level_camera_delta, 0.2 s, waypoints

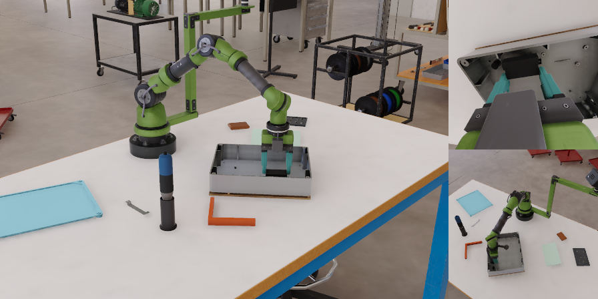R 163 733 1580, 0 100 0, -100 0 8, 64. Camera 803, 0 39 92, 100 0 0

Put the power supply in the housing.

R499513500499500500494
